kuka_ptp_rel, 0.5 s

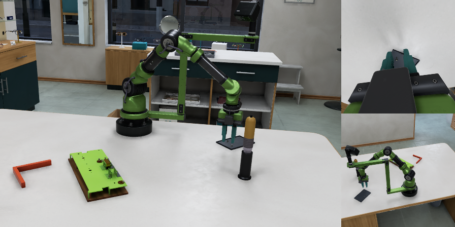R joints -52 39 27 95 -36 60 82, 140 434 50, -2 0 -100, -20 -98 0, 27. Camera 1586 345 612, -95 -10 -31, -12 99 4

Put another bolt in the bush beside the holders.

PTP_REL {A1 -2.65, A2 3.97, A3 4.67, A4 -2.29, A5 -5.55, A6 0.58, A7 20.04}
